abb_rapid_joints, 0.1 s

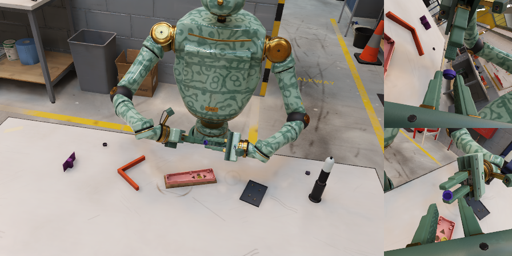R joints 53 29 -48 88 142 -98 -83, 440 -37 930, -39 82 -42, 60 57 56, 32. L joints 29 29 -37 97 136 -73 -12, 414 16 906, -11 -99 -8, -67 1 75, 19. Torso joints 297. Base. Camera 1409 75 1739, -79 -10 -61, -16 99 5
T_ROB_R: MoveAbsJ [52.9,29.2,-48.4,87.8,142.4,-97.7,-82.9], vmax, fine, tool0;
T_ROB_R: g_MoveTo 31.8;
T_ROB_L: MoveAbsJ [28.5,29.0,-36.6,97.3,136.4,-72.7,-12.3], vmax, fine, tool0;
T_ROB_L: g_MoveTo 18.7;
Set_torso [297.1];
Set_base [0.0,0.0,0.0];

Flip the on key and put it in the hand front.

T_ROB_R: MoveAbsJ [52.0,27.8,-48.7,88.5,139.9,-96.0,-83.2], vmax, fine, tool0;
T_ROB_L: MoveAbsJ [27.3,27.1,-35.4,97.0,135.8,-72.0,-16.0], vmax, fine, tool0;
T_ROB_L: g_MoveTo 14.8;
Set_base [0.0,0.1,0.0];
